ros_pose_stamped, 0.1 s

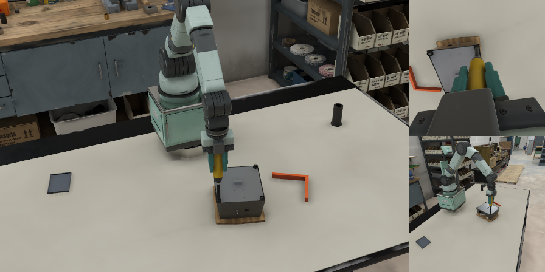R 483 -62 230, 0 0 -100, -25 -97 0, 30. Camera 1723 -533 1198, -79 28 -54, 35 94 -3
pose: {position: {x: 0.4832, y: -0.0622, z: 0.2303}, orientation: {x: -0.992, y: 0.125, z: 0.001, w: 0.001}}
gripper: {position: 0.0298}

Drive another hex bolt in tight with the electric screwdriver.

pose: {position: {x: 0.4823, y: -0.0623, z: 0.2263}, orientation: {x: -0.992, y: 0.125, z: 0.000, w: 0.000}}
gripper: {position: 0.0003}
